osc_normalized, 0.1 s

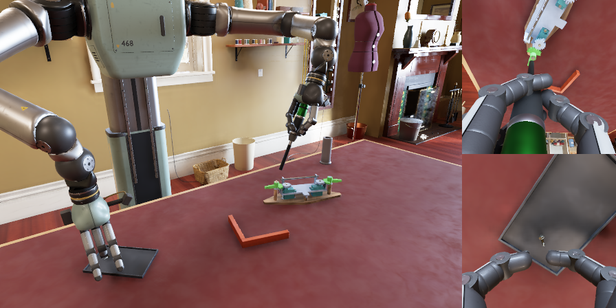R 441 -263 788, 1 7 -100, 100 -2 1, 14, tips 0 -17 129, 23 102 129, 0 15 131, -23 103 129. L 477 346 995, 3 -41 -91, 100 1 3, 22, tips 0 9 145, 23 5 140, 0 -31 148, -23 3 141. Base. Camera 1124 -318 1256, -79 50 -35, 54 84 -2

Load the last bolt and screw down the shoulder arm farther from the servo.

[0.008, 0.003, -0.026, 0.001, -0.009, -0.021, 0.79, 0.000, 0.008, -0.002, 0.000, 0.000, 0.000, 0.000, 0.000, 0.000, 0.000, 0.000, 0.000, 0.000, 0.000, 0.000, 0.000, 0.000, 0.000, 0.88, 0.000, 0.000, 0.000, 0.000, 0.000, 0.000, 0.000, 0.000, 0.000, 0.000, 0.000, 0.000, 0.000, 0.000, 0.000]
